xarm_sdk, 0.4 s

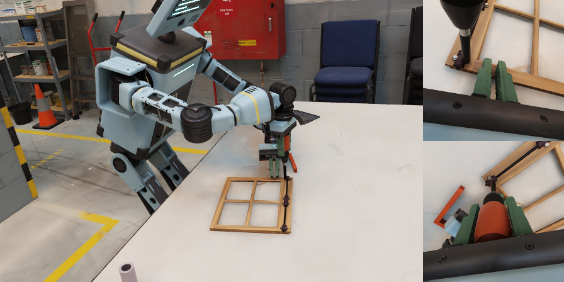R 581 -107 133, 0 0 -100, -20 -98 0, 38. L 540 -106 26, 23 -80 -56, -96 -28 0, 8. Base. Camera 907 -1286 755, -42 81 -42, 91 41 -11
right.set_servo_cartesian([581.2, -106.8, 132.7, 179.8, -0.2, -11.5])
right.set_gripper_position(293)
left.set_servo_cartesian([540.1, -105.9, 26.1, 179.8, -55.9, -73.8])
left.set_gripper_position(63)
base.move(0.0, 0.0, 0.0)

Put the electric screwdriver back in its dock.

right.set_servo_cartesian([582.4, -106.7, 140.8, 180.0, -0.3, -11.6])
right.set_gripper_position(0)
left.set_servo_cartesian([539.6, -104.9, 20.3, 179.4, -55.2, -73.5])
left.set_gripper_position(70)
